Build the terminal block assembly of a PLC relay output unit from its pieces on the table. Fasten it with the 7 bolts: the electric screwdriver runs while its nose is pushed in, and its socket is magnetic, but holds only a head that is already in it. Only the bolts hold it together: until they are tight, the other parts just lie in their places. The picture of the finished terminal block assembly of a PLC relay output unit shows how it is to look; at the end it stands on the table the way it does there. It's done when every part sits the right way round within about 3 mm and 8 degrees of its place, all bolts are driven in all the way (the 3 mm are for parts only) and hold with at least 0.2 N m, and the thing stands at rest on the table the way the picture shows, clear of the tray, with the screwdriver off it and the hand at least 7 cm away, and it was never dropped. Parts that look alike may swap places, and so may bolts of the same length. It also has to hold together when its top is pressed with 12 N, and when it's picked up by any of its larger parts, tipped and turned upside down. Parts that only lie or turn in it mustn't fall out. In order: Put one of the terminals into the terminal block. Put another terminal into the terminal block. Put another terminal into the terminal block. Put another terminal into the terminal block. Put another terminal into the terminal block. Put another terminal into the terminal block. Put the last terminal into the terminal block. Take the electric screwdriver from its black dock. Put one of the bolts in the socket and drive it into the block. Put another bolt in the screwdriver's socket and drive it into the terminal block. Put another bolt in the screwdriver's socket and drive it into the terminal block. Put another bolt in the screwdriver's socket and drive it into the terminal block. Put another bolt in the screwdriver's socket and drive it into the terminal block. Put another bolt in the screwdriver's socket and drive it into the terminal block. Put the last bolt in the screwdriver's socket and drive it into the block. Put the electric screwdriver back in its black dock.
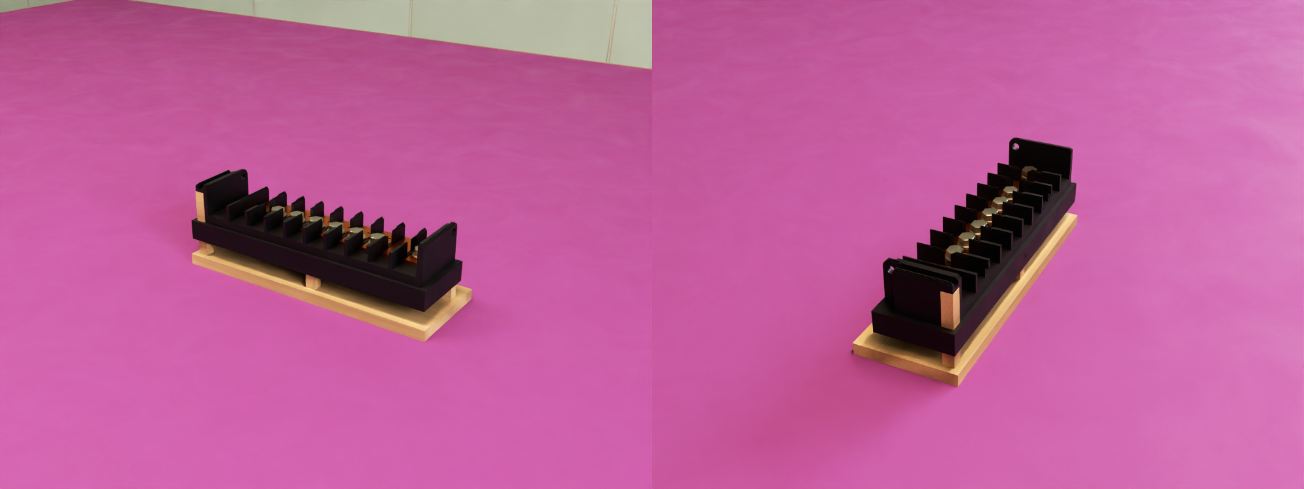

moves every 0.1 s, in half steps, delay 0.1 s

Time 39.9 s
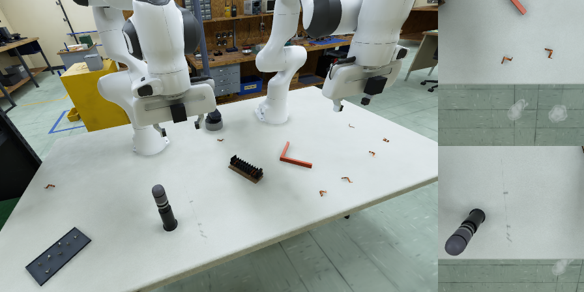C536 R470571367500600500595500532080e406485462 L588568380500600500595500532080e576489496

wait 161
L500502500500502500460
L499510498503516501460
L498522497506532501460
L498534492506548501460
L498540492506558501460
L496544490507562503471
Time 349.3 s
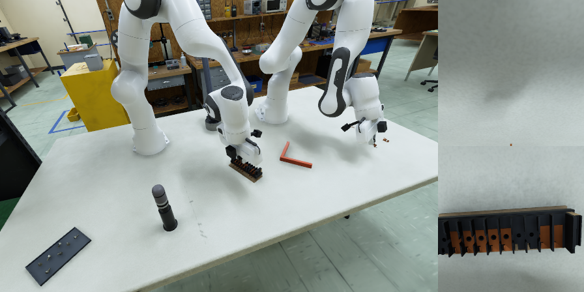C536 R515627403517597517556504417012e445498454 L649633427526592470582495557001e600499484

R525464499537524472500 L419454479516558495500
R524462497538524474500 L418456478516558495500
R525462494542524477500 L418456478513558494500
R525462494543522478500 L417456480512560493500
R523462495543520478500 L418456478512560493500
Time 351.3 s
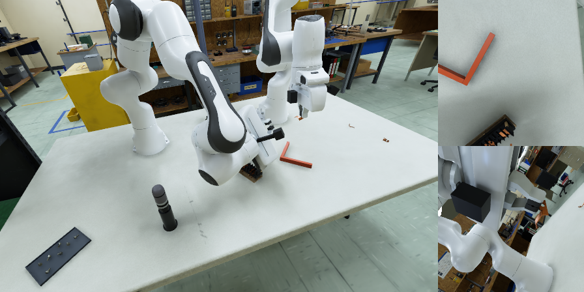C536 R540588401571482568545586476012e449511427 L563586407506599485495485401001e564486522

R527492525 L453476489505532497500
R517494516 L474486492502518499500
L489494497
hold
hold
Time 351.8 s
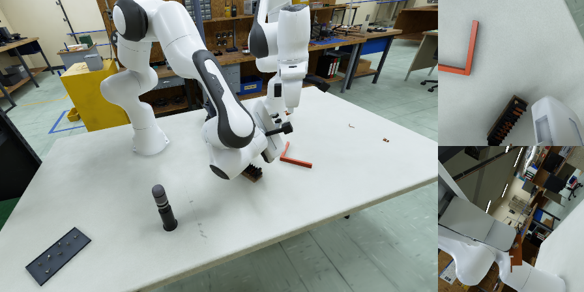C536 R546586406571480568545586478012e450511428 L555581405506599487474489404001e564486521

hold
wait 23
R502500503
R511498510
R518494517
R518494517e508498514
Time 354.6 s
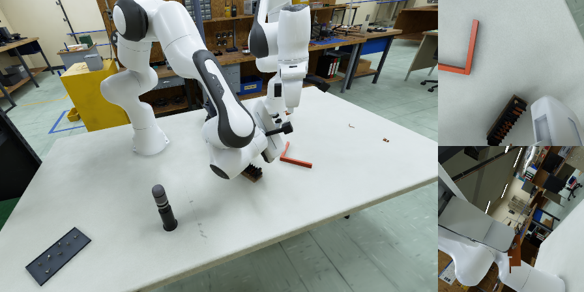C536 R547586407571480568545586478012e450510429 L555581405506599487475489404001e564486521

R516494514
R514496510
R511496507
R510498508
R506498506
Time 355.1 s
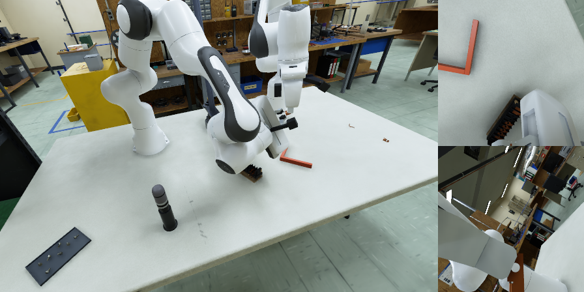C536 R551584410571480568545586478012e451510431 L555581405506599487475489404001e564486521

hold
R500500500
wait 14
R500500500500500500488
hold
hold
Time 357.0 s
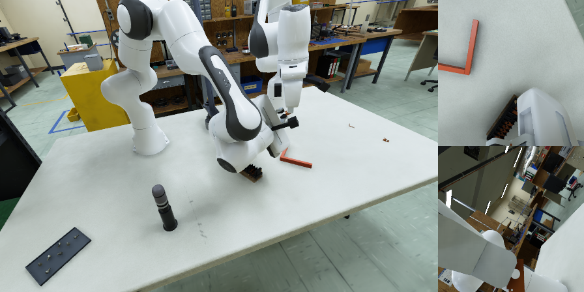C536 R551584411571480568545586478001e451510431 L555581405506599487475489404001e564486521

hold
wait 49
L500500500500500500514
L500500500500500500513
hold
hold
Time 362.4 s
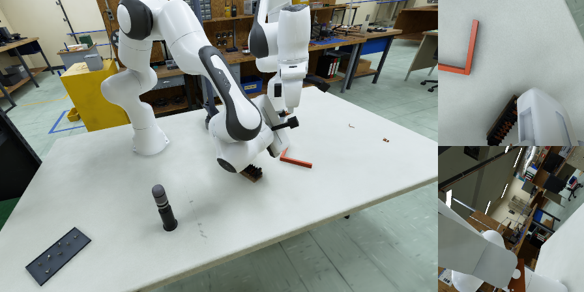C536 R551584411571480568545586478000e451510431 L555581405506599487475489404007e564486521

L500498500
L498488501
L499476503
L498472504
R500500500498500501500 L498472504
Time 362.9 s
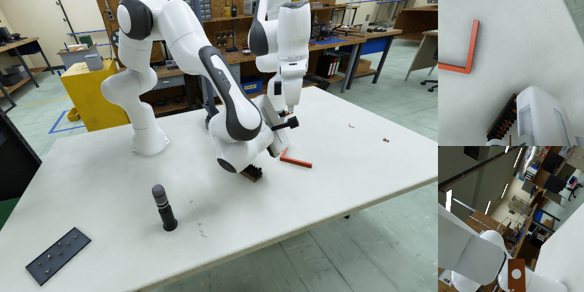C536 R551584411571480568545586478000e451510431 L555578405506599487475489404014e563486524

R494506499492500502500 L500460504
R489512497487498506500 L509448506501498502500
R483520496482498509500 L540472508502492508500
R479526496479498511500 L577508507506484513500
R476530496475498513500 L599534507508480516500
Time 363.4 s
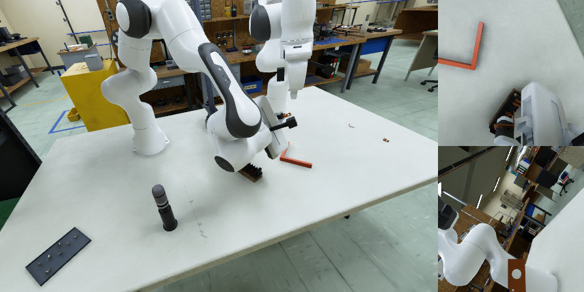C536 R548588410571493570541585468000e450508433 L563570407502599489481489402014e564486528

R472532493472496515500 L600542509506480517500
R474534495469494514500 L597544513504480518500
R474536492466494514500 L597542516503478517500
R475536494468494513500 L597542520504478514500
R475532494467492511500 L595542524504478514500
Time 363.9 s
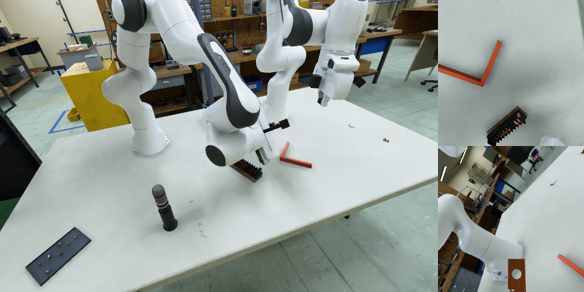C536 R541598408567521571533577446000e447504436 L589582411488599492501492400014e569485522

R474534495467490511500 L592542530502478515500
R474532495469490510500 L590542536499476514500
R472532493469490510500 L590544539501476513500
R474532495469490510500 L589544541501476513500
R475532497469488510500 L586544548500476512500
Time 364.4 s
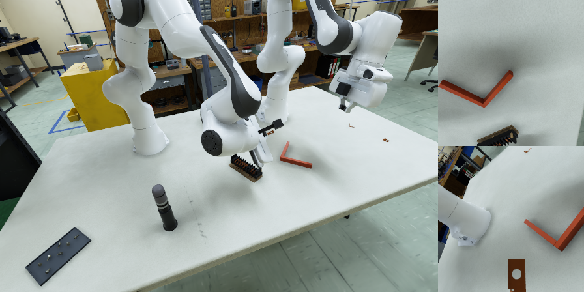C536 R534606406559545567532563429000e445502440 L611592419477597490521495402014e576485517

R474532495469486507500 L585542554499474510500
R472532493469486507500 L581544556499474510500
R474532492469486507500 L578544558499474510500
R476530496469486507500e503496520 L574546563498472508500
R475530494469486507500 L569546566498472508500
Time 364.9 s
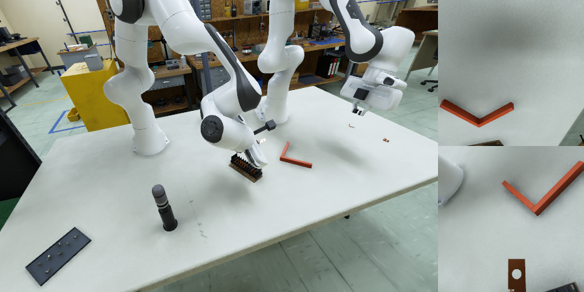C536 R527614405548566557538543418000e445500443 L633604434470594482544497410014e583486512

R475530494468484506500 L565544571498472508500
R474530492470482504500 L563542572500472507500
R474532495471482506500 L561544575499472506500
R475530494471484506500 L557546578499472506500
R476530496473482505500 L551544583500470504500
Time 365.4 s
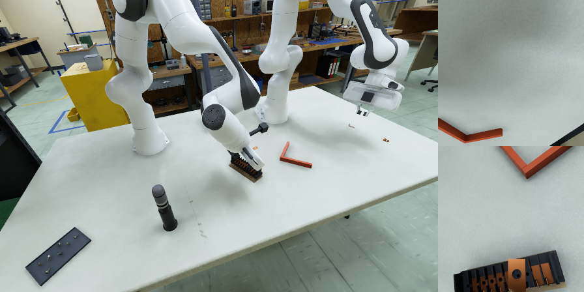C536 R519623403536584541551520416000e445499447 L652617455469591471568500427014e591488508

R475530494472482503500 L548544586502470503500
R475530494472482503500 L542544587501470502500
R480530494474484504500 L537546587501470502500
R483532496480486503500 L534546589501470502500
R487532498488490503500 L532546591502470503500
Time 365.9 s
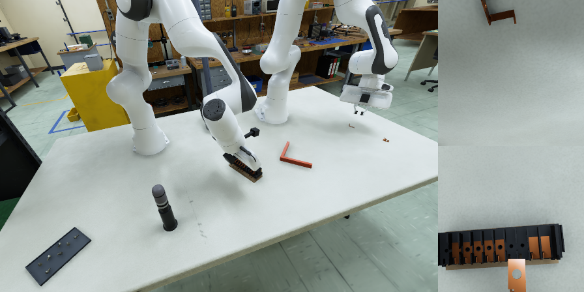C536 R514631401528592526564502423000e447500449 L663629479476590464586502448014e601492505

R493532500492496502500 L526546580504472502500e545520496
R497530499 L517546562503478501500
R498526501 L504544530502488499500
R499518498500500500500 L497540502502494499500
R501512502 L495524491
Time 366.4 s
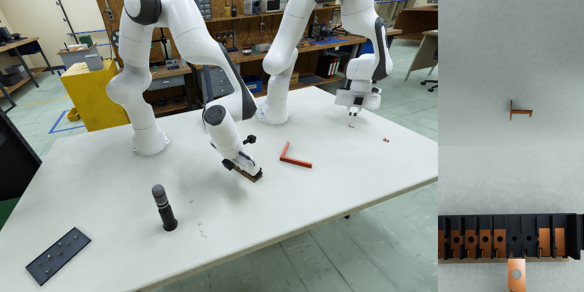C536 R513638401527593523565500424000e451504448 L666640492481590462593504463014e611497502

R500504500 L498508497
hold
L500500500
hold
L500500500
hold
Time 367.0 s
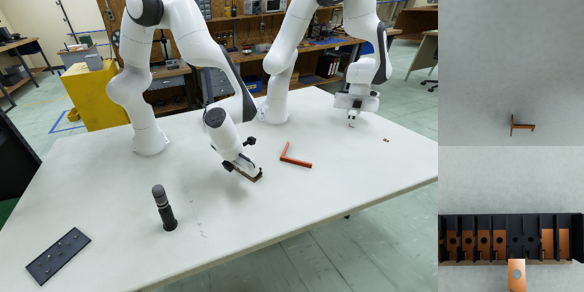C536 R513639401527593523565500424000e452504448 L666642491481591462593504463014e612498501

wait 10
R500502500
R503508501498498501500
R503512501
R501512502497500502500
R500512500497500502500
R504512502
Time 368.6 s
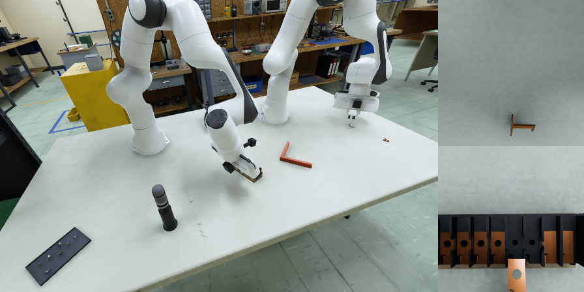C536 R513642401525594522566499425000e454506448 L666642491481591462593504463014e612498501

R503512501
R501510502
R501512502502500499500e511508503
R504510502507500493500
R502510503513500487500
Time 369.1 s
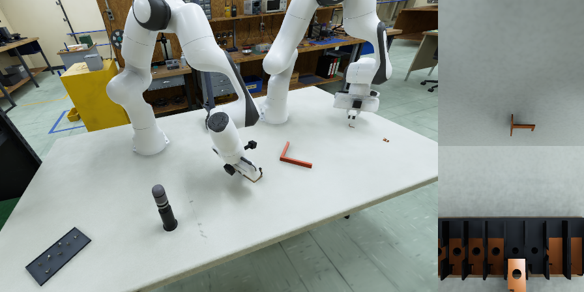C536 R514645402528593525566500425000e456508448 L666642491481591462593504463014e612498501

R504508502516500483500
R505510504516500481500
R504508502516500481500
R502508503516500483500
R505504504510500486500
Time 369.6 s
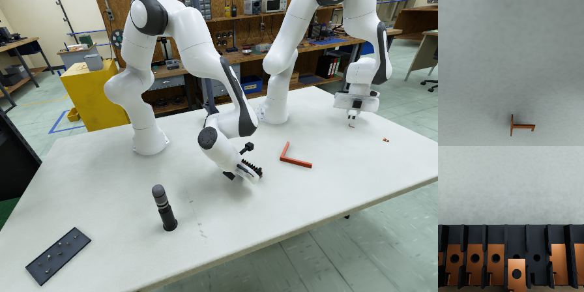C536 R515647403542583537566500425000e456510441 L666642491481591462593504463014e612498501

R503504505507500493500
hold
R498500501502500499500
hold
R500500500
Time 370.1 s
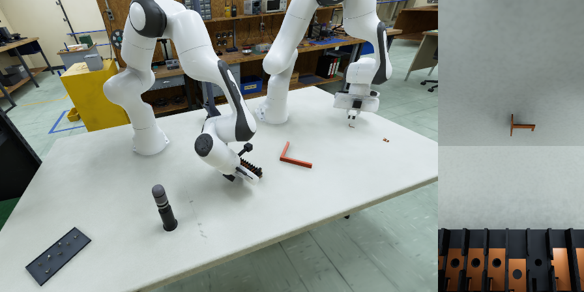C536 R515647403544581539566500425000e456510439 L666642491481591462593504463014e612498501

hold
hold
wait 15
R501500502
R501500502500500500514
R501500502500500500508
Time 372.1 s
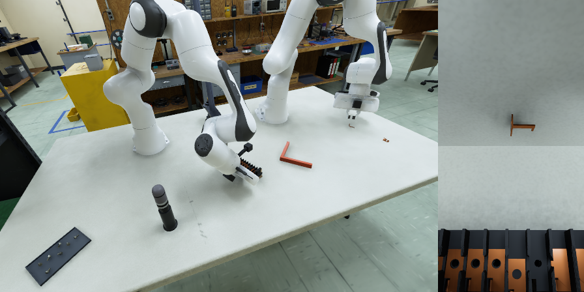C536 R515647403544581539566500425000e456510439 L666642491481591462593504463014e612498501

hold
hold
R498498497
R490496492497500502500
R488492488492500510500
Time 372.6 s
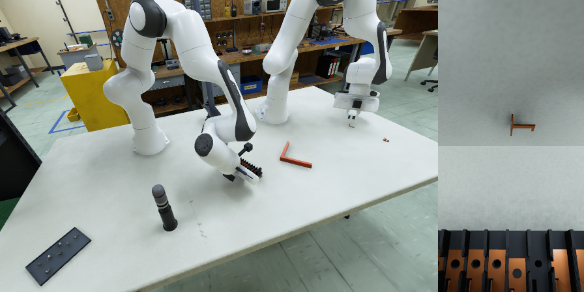C536 R514647402543582537566500425010e456510439 L666642491481591462593504463014e612498501

R492492491481500523500
R497492495470500535500
R501490497462500542500
R502488496462500542500e520500570
R503490498467500534500
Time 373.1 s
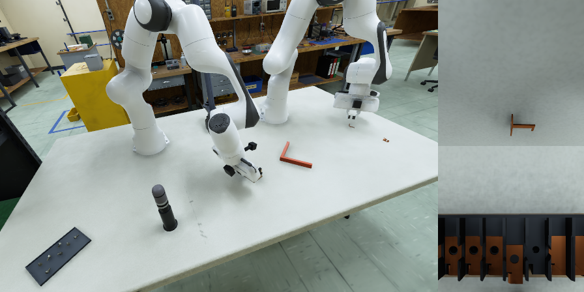C536 R513644401517597516566501425006e457508451 L666642491481591462593504463014e612498501

R501494497475500525500
R501496497482498516500
R501498497487498510494
hold
R500500500
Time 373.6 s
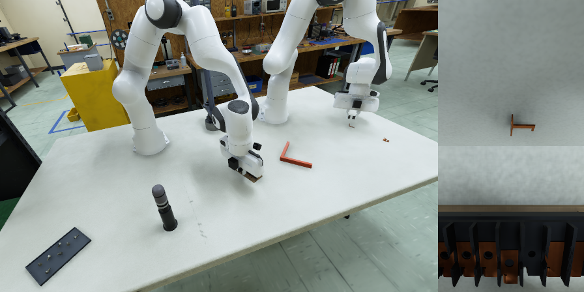C536 R514643400503600502566499425005e460510460 L666642491481591462593504464014e612498501

hold
hold
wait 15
R504500507
R510502513503500501500
R510502513
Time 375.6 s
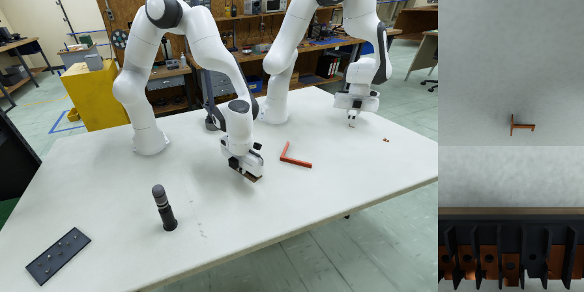C536 R515643402503600502566500425000e460510460 L666642491481591462593504463014e612498501

R507502507
R508500505
R508500505
hold
hold
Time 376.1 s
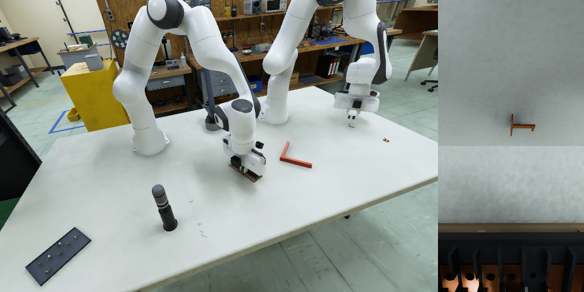C536 R516643403502600503566500425000e461510461 L666642491481591462593504463014e612498501

R495494496
R486488490
R488488488
hold
hold
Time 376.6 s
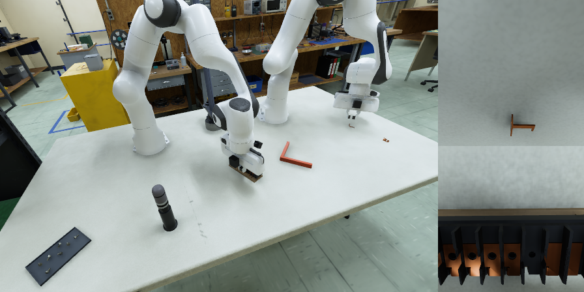C536 R514642401503600503566500425000e459509460 L666642491481591462593504463014e612498501

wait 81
L499502498
L499514494500504500500
L499524491500508500500
L496526490499506498500
L496522493
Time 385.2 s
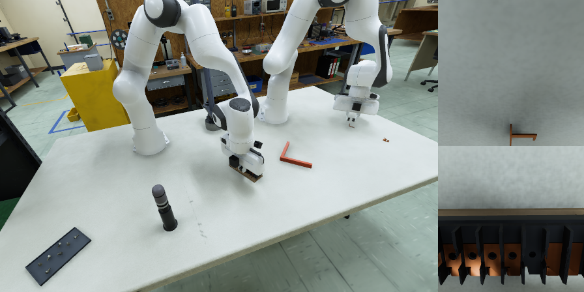C536 R514642401503600503566500425000e459509460 L665646489480591463592503460014e615500499

L497516495
L498512497
L499506498
L499504498
L499502498500502500500
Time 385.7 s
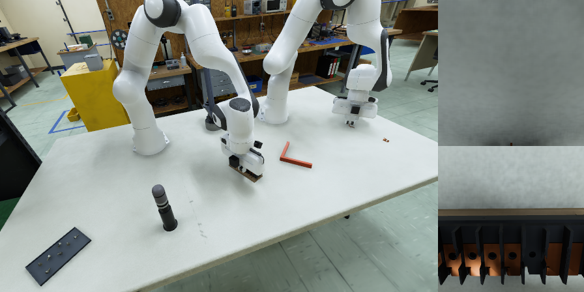C536 R514642401503600503566500425000e459509460 L665649488481591462592503460014e617502497

hold
hold
L500500500500500500486
hold
hold
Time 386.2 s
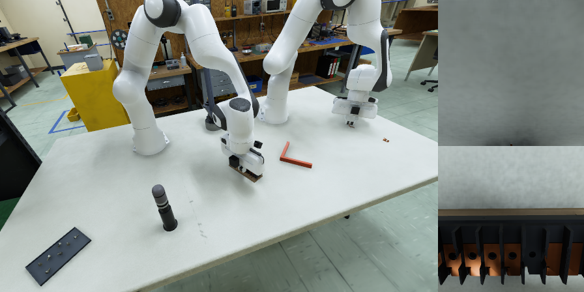C536 R514642401503600503566500425000e459509460 L665649488480591463591503459001e617502497

hold
hold
hold
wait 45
R498494501 L500490500
R498484501 L500466500
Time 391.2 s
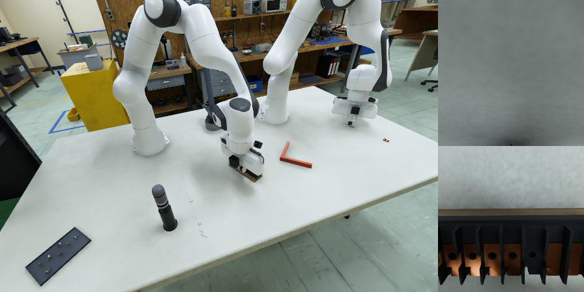C536 R514641401502600503566500425000e459508460 L665648488480591463591503459001e616502497

R500470500 L498446492501500502500
R502460499 L489444474501500506500
R512456500501496494514 L475454447503500512500
R526456505503488489512 L465468425504500518500
R539460506506484482500 L456478410504502521500
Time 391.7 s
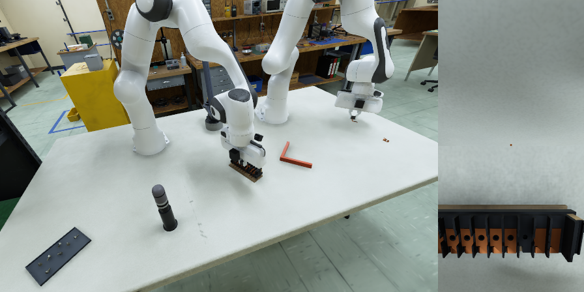C536 R517631402507600504569498428012e452503460 L660636478473590464591511460001e606495501

R549468507505480478500 L448482405504502521500
R552472508506478475500 L443482408505502523500
R552474508506478475500 L439482413503502524500
R554472507505478474500 L434482416502502522500
R554472507502478473500 L430482421504502521500
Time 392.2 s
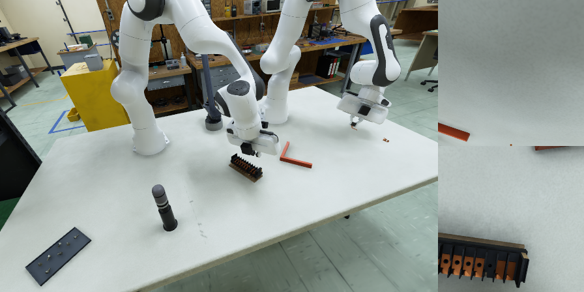C536 R530623404526596512581485443012e450501455 L644631454455583469586532460001e601494497

R554472507502478473500e500502493 L425482424505500523500
R552472508502480473500 L422484431505500523500
R553474510501480471500 L418486435505502523500
R554472507499480472500 L414486440505502523500
R554474507499480472500 L410484445505502523500
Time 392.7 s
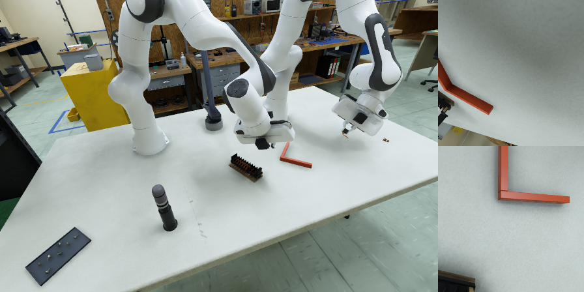C536 R545616406547586519584464459012e450502453 L623627436438574474577551462001e597494493

R552472508498482471500 L407482452506502522500
R549474507498484473500 L404482456506502522500
R547478508497484476500 L400482460506504522500
R543492509497488480500 L399482466506504522500
R536506508499494487500 L397482470506502522500
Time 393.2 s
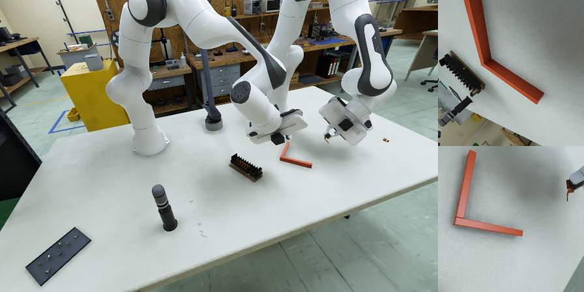C536 R558610408562574526578444473012e452504450 L597622424424562481564568464001e592494490

R528518511 L398482476506502522500
R522522510 L400482482505504520500
R519522507500500500500 L411484489506504517500
R516518507 L435488493504502514500
R509512504 L462492495502500508500
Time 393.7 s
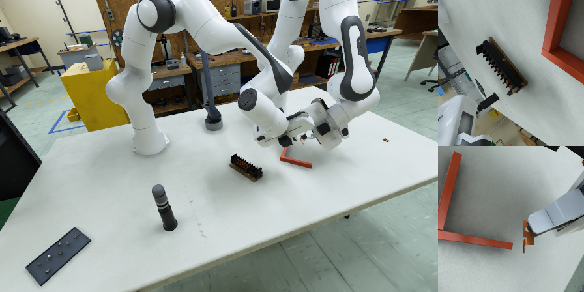C536 R564616411563573526577442474012e458509449 L571618420414549486550580467001e587493488

L485498498500500504500
hold
hold
L502498499
hold
hold
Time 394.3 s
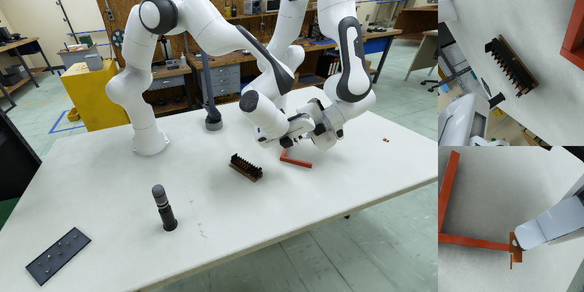C536 R565616411563573526577442474012e458509449 L570618420413548486549581467001e587494487

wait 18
R503502501
R510510505
R517516508501502497500
R516518511
R513516506
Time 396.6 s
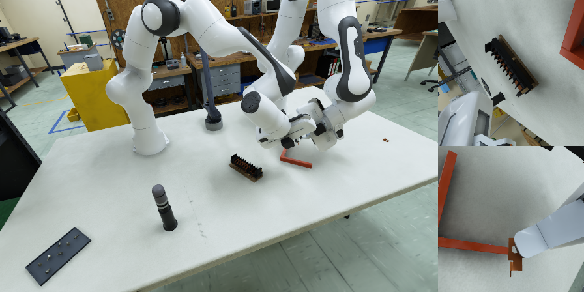C536 R567618412564572526577441474012e460512449 L570618420413548486549581467001e587494487

R513512506
R510512505
R508508505
R504504502
hold
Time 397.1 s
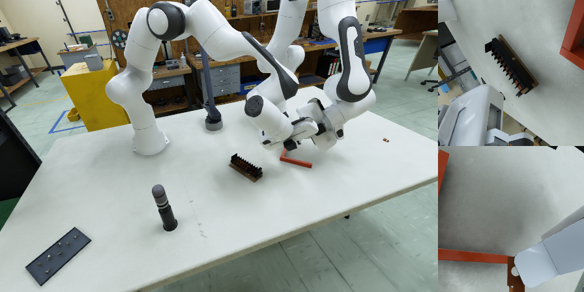C536 R570621413564572526576441474012e463514449 L570618420413548486549581467001e587494487

R500502500
hold
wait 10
R500500500500500500488
hold
hold
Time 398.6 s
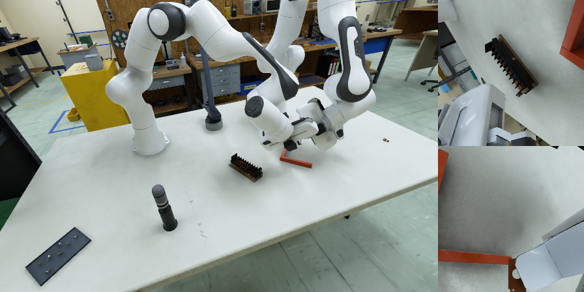C536 R570622413564572526576441474012e463514449 L570618420413548486549581467001e587494487

hold
hold
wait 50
L500500500500500500514
L500500500500500500513
hold
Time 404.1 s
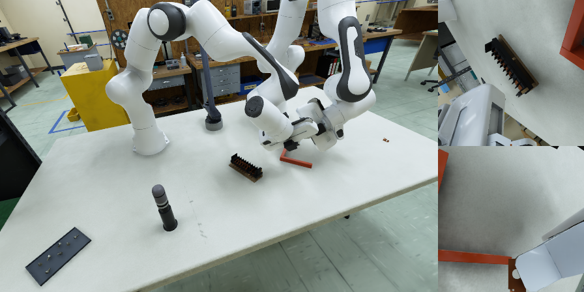C536 R570622413564572526576441474000e463514449 L570618420413548486549581467003e587494487

hold
hold
L507496500
L518492503
L526488505
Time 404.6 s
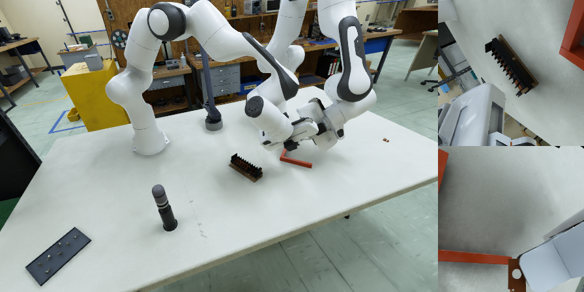C536 R570622413564572526576441474000e463514449 L572617420413548486549581467014e587493488

L524486504
R492500498502502503500 L531482504
R481502495504506507500 L546478509502500499500
R469506491506508510500e493490507 L569482514505496492500
R459508490508510514500 L587494519509494485500
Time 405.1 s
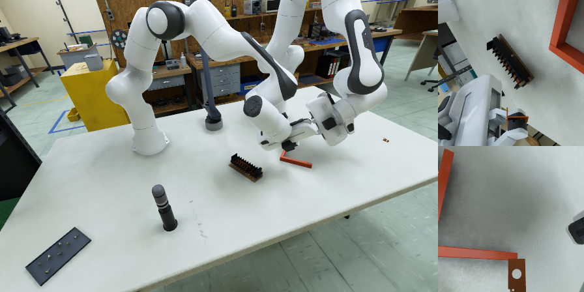C536 R565623412561575526578447468000e462513450 L586612423415551486553579470014e588492492

R450508488509512515500 L598510526515490479500
R446508484509512518500 L601520527518488475500
R445510482509512518500 L603522526518486472500
R443510484509514518500 L603522526517486471500
R441510485510514520500 L601522527517488471500
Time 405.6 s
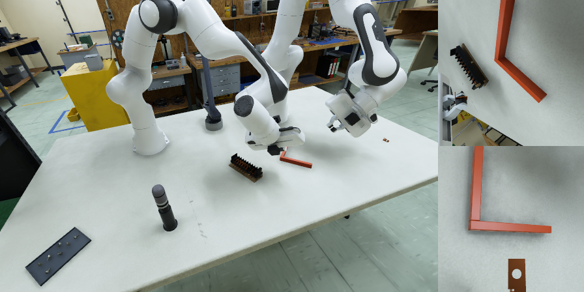C536 R551625409553581525581461455000e457508450 L611616429430570486571569487014e591492495

R443510484508514521500 L603522526517488471500
R443510484507514519500 L603522526517486471500
R442510486506514517500 L601522527514486470500
R440512483507516519500 L601522527514486470500
R443510484507516519500 L602522529514486470500
